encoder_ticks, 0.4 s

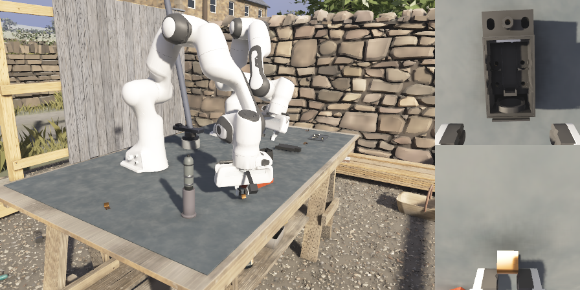R joints 1 29 -9 129 19 31 19, 561 -437 32, -10 11 -99, -69 -73 -1, 14. L joints 28 13 10 139 41 30 61, 433 40 117, -17 -33 -93, -86 51 -3, 66. Camera 1057 -1378 490, -52 81 -27, 84 54 2
2055,2377,1947,3511,2270,2404,2259,14,2363,2198,2163,3630,2511,2389,2738,66

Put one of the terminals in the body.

2026,2251,2005,3571,2310,2464,2119,10,2297,2161,2195,3629,2636,2457,2481,56
